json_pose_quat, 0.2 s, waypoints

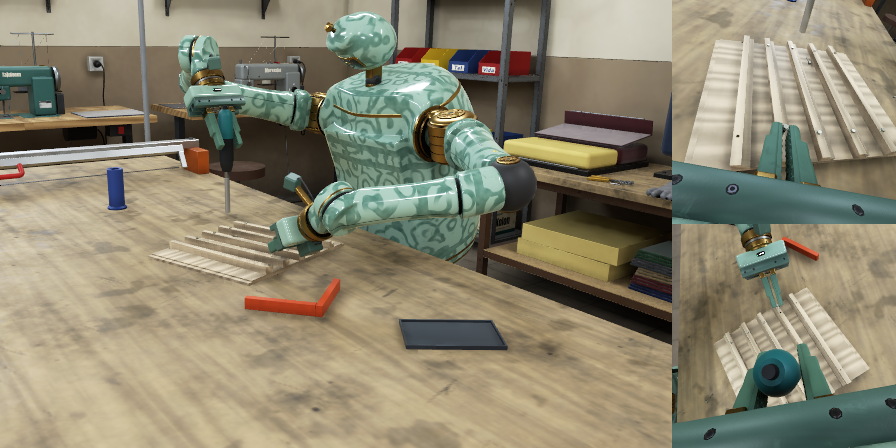R 568 27 226, 0 60 -80, 100 0 0, 30. L 555 196 50, 8 -85 -51, -100 -9 0, 6. Base. Camera 1205 1282 439, -57 -78 -26, -81 58 2
{"right": {"position": [0.568, 0.027, 0.226], "rotation": [0.225, -0.671, -0.670, -0.225], "gripper": 0.030}, "left": {"position": [0.555, 0.196, 0.050], "rotation": [0.331, 0.641, -0.588, 0.364], "gripper": 0.006}, "base": [0.000, 0.000, 0.000]}

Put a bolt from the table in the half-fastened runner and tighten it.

{"right": {"gripper": 0.001}, "left": {"position": [0.555, 0.190, 0.047], "rotation": [0.330, 0.641, -0.589, 0.364], "gripper": 0.000}}
